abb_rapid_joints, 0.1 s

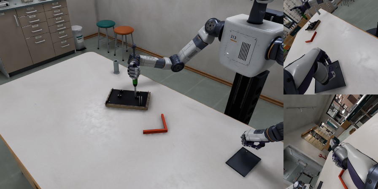R joints 25 26 10 78 109 -74 17, 594 -257 250, -13 99 6, 99 12 5, 0, tips 54 100 78, 22 35 61, 6 28 62, -11 29 67, -28 40 74. L joints 76 85 -104 112 116 -44 -71, 381 329 47, 0 0 -100, -21 98 0, 1, tips 18 -35 106, 18 -58 108, 7 -43 74, -10 -40 66, -21 -39 60. Torso joints 662. Base. Camera 1198 598 856, -46 -66 -59, -82 57 0
T_ROB_R: MoveAbsJ [25.4,26.1,9.6,77.9,109.3,-74.2,17.3], vmax, fine, tool0;
T_ROB_R: g_MoveTo 0.0;
T_ROB_R: Set_thumb [54.1,100.4,77.8];
T_ROB_R: Set_index [22.4,34.9,61.1];
T_ROB_R: Set_middle [5.8,28.3,62.2];
T_ROB_R: Set_ring [-10.7,29.4,67.4];
T_ROB_R: Set_little [-27.9,40.4,74.3];
T_ROB_L: MoveAbsJ [75.8,84.7,-104.5,111.9,116.5,-44.4,-71.4], vmax, fine, tool0;
T_ROB_L: g_MoveTo 0.5;
T_ROB_L: Set_thumb [17.7,-35.2,106.3];
T_ROB_L: Set_index [18.3,-58.4,107.5];
T_ROB_L: Set_middle [6.6,-43.1,74.5];
T_ROB_L: Set_ring [-9.7,-40.2,65.7];
T_ROB_L: Set_little [-21.1,-39.3,59.7];
Set_torso [662.0];
Set_base [0.0,0.0,0.0];

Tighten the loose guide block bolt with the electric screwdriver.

T_ROB_R: MoveAbsJ [25.2,25.5,9.9,76.6,109.7,-74.5,16.6], vmax, fine, tool0;
T_ROB_R: Set_index [21.7,36.1,60.5];
T_ROB_R: Set_middle [5.6,31.4,58.5];
T_ROB_R: Set_ring [-10.9,30.8,62.9];
T_ROB_R: Set_little [-28.0,40.9,72.7];
T_ROB_L: MoveAbsJ [75.8,84.5,-104.4,111.8,116.4,-44.5,-71.2], vmax, fine, tool0;
T_ROB_L: g_MoveTo 0.0;
T_ROB_L: Set_thumb [17.5,-35.0,105.8];
T_ROB_L: Set_index [17.9,-58.4,107.6];
T_ROB_L: Set_middle [6.6,-43.1,74.6];
T_ROB_L: Set_ring [-9.7,-40.1,65.6];
T_ROB_L: Set_little [-21.0,-39.3,59.7];
Set_base [0.0,-0.2,0.0];
